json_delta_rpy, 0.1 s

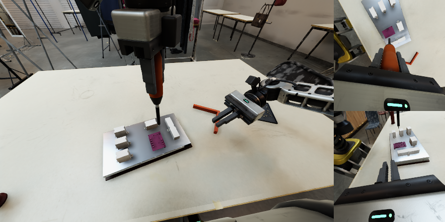R 328 -217 117, -24 90 -37, 96 27 2, 9. L 334 -18 283, 0 0 -100, 89 -46 0, 34. Base. Head -8 46. Camera 120 -12 415, 69 -10 -72, -15 -99 0

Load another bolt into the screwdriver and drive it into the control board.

{"right": {"position": {"x": 8.8, "y": -22.1, "z": -3.6}, "rotation": {"roll": -3.6, "pitch": -1.3, "yaw": 0.2}, "grip": 0.09}, "left": {"position": {"x": 9.3, "y": 20.2, "z": -4.6}, "rotation": {"roll": -0.3, "pitch": 0.1, "yaw": -1.1}, "grip": 0.00}}
